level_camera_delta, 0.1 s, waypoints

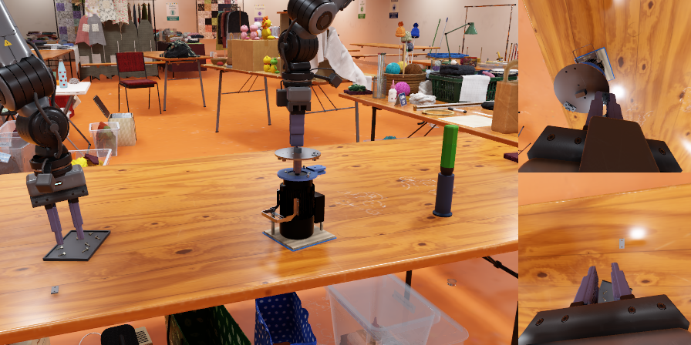R -356 376 862, 9 99 4, -91 10 -41, 26. L 83 257 1112, 0 100 0, -5 0 100, 11. Base. Camera 1236, 0 29 96, 100 1 0

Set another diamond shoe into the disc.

R480526487496511509500 L500499500500500500489 B500500499
